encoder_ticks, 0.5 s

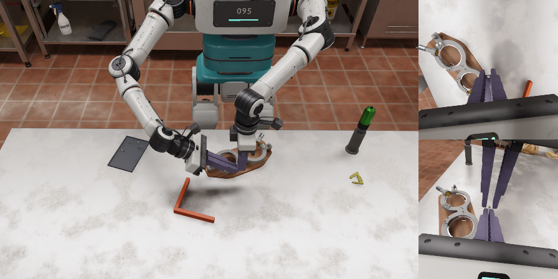R joints 62 34 -73 67 -54 58 -79, 557 -42 80, 2 85 -53, 100 -3 0, 2. L joints 101 -6 -122 50 -59 73 138, 557 -19 103, 0 0 -100, 100 -2 0, 14. Torso joints 323. Base. Camera 1245 -138 984, -67 2 -74, 2 100 0
2752,2436,1219,2816,1431,2706,1150,2,3202,1975,661,2617,1380,2883,3612,14,323,0,0,2048

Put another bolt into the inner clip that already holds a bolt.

2752,2436,1219,2816,1431,2706,1150,0,3202,1975,661,2618,1380,2884,3612,8,323,0,0,2048
